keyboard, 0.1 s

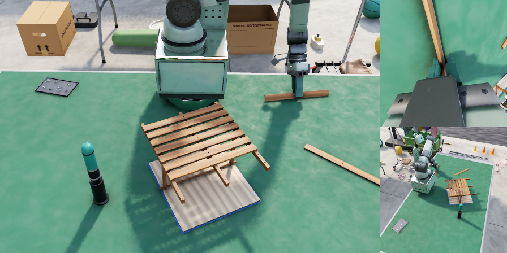R 426 890 1149, 7 87 -49, 12 -50 -86, 16. Camera 910, 0 68 73, 100 0 0

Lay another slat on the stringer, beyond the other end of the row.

> w4
